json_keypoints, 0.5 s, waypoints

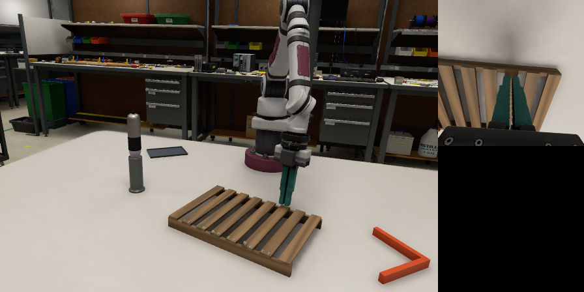R 375 98 52, 13 -4 -99, 28 96 0, 3. Camera 1126 136 428, -91 -27 -31, -29 96 3
{"arm": {"points": [359.6, 103.2, 171.3, 371.7, 87.0, 52.5, 378.3, 109.3, 52.4]}}

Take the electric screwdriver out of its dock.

{"arm": {"points": [358.7, 103.6, 188.0, 365.2, 68.2, 69.2, 383.0, 128.9, 69.0]}}
